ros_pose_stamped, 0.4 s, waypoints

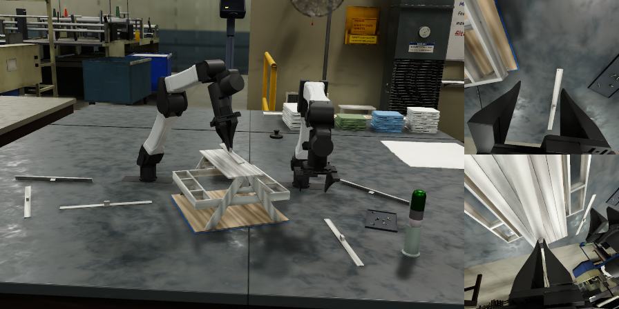R 370 29 226, 34 28 -90, -26 95 19, 7. L 398 295 111, -1 1 -100, 1 100 1, 75. Camera 1751 82 589, -96 -3 -27, -4 100 3
right_pose: {position: {x: 0.3695, y: 0.0288, z: 0.2257}, orientation: {x: -0.109, y: 0.968, z: 0.122, w: 0.191}}
right_gripper: {position: 0.0065}
left_pose: {position: {x: 0.3976, y: 0.2945, z: 0.1113}, orientation: {x: -0.003, y: -1.000, z: -0.003, w: 0.005}}
left_gripper: {position: 0.0750}

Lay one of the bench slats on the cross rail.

right_pose: {position: {x: 0.3177, y: 0.0993, z: 0.2103}, orientation: {x: -0.128, y: 0.962, z: 0.120, w: 0.207}}
right_gripper: {position: 0.0000}
